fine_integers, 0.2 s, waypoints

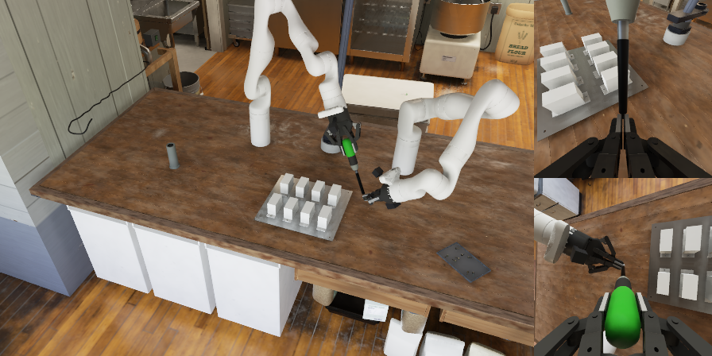R 363 141 270, 25 44 -86, 4 -90 -44, 34. L 423 243 113, -37 -65 -66, -87 50 0, 2. Camera 1689 368 1190, -72 -30 -62, -36 93 -3
36337,14095,27044,-26606,286,-3514,3430,42273,24301,11347,11765,-20370,5346,166

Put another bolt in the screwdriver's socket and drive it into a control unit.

36366,14100,27056,-26619,287,-3507,2451,42272,24298,11375,11756,-20357,5355,1565
